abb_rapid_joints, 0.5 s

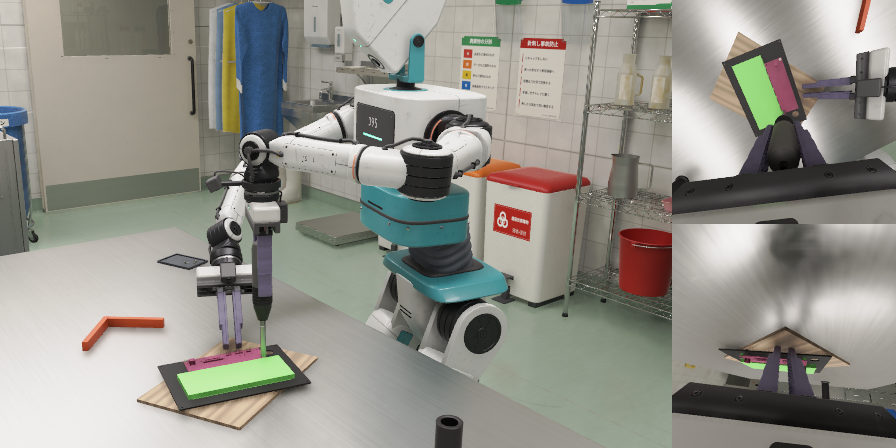R joints 70 7 -103 65 114 -24 135, 523 170 783, 14 76 -63, -98 18 0, 13. L joints 89 49 -87 98 90 -93 40, 481 253 926, 0 0 -100, -14 -99 0, 38. Torso joints 345. Base. Camera 831 1484 1400, -36 -89 -27, -93 37 1
T_ROB_R: MoveAbsJ [70.3,7.4,-102.6,65.1,113.6,-23.6,134.8], vmax, fine, tool0;
T_ROB_R: g_MoveTo 13.5;
T_ROB_L: MoveAbsJ [89.5,49.4,-86.5,97.6,90.1,-93.0,40.3], vmax, fine, tool0;
T_ROB_L: g_MoveTo 37.9;
Set_torso [344.7];
Set_base [0.0,0.0,0.0];

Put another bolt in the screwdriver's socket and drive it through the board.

T_ROB_R: MoveAbsJ [70.3,7.4,-102.7,65.0,113.6,-23.7,134.9], vmax, fine, tool0;
T_ROB_L: MoveAbsJ [89.7,49.4,-86.4,97.6,90.2,-93.2,40.3], vmax, fine, tool0;
T_ROB_L: g_MoveTo 27.9;
Set_base [0.0,0.1,0.0];
